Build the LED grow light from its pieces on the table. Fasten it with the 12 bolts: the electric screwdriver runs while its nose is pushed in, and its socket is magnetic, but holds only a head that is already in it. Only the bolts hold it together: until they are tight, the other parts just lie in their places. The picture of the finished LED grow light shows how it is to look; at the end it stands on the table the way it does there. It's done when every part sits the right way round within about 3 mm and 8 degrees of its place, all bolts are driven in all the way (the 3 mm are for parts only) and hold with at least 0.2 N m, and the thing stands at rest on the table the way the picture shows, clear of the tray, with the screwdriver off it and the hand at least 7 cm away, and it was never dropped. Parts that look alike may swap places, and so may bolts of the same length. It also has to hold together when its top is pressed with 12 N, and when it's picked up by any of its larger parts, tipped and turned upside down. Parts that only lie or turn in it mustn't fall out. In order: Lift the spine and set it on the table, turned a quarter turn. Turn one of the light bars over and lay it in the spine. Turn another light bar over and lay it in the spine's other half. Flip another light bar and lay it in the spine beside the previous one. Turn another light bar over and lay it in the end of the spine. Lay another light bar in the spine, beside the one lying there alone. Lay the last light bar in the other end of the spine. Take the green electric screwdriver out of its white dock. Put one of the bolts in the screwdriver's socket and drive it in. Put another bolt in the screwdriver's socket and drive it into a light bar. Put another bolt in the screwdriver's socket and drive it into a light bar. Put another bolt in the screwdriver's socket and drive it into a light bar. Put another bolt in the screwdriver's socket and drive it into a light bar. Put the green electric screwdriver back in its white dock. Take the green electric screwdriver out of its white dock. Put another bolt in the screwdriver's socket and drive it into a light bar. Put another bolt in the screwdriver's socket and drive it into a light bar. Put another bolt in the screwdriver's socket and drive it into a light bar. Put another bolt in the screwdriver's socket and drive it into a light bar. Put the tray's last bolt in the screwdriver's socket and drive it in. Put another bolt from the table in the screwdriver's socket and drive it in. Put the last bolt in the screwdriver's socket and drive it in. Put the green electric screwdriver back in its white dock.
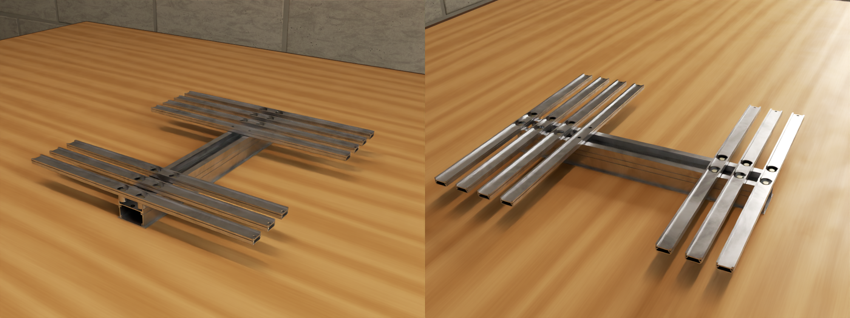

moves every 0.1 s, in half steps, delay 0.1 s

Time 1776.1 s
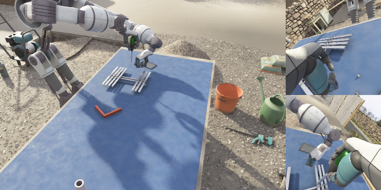C536 R489662625511599509573486567021t522536653i534577655m509577654e381580531 L504728669493600493593509536000t524456633i527428635m509446593e456656752

R536476482507468490500e502572486 L530518597507560496500
R534468488504474490500 L534506595505560494500e512460484
R517492491504482496500 L524520600507560496500
R513490498503488497500 L528512595506558497500
R506496497501494499500 L525510584506552497500
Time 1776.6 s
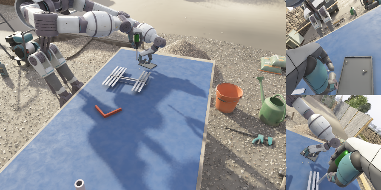C536 R495657622514598515559480578021t522536653i534577655m509577654e382592529 L512731693495600498599505486000t524456633i527428635m509446593e458650751

L520512566506542497500e510476510
R500498500 L516506545504530496500
L509504528504520498500e507476504
L503502514
hold
